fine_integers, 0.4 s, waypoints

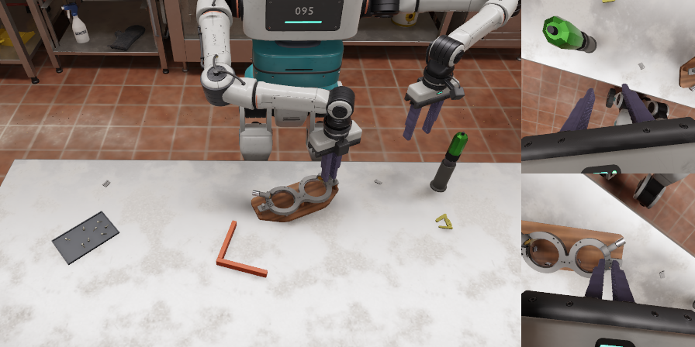R 433 71 74, -2 1 -100, -39 92 2, 14. L 337 324 148, 0 0 -100, 40 -91 0, 57. Base. Camera 1245 -138 984, -67 2 -74, 2 100 0
43328,7113,7445,6211,-30668,-231,1408,33739,32421,14763,30734,6493,66,5650,0,0,0

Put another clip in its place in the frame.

43460,6924,6425,6217,-30669,-231,1115,33742,32426,14763,30719,6469,31,5650,-5,0,-1
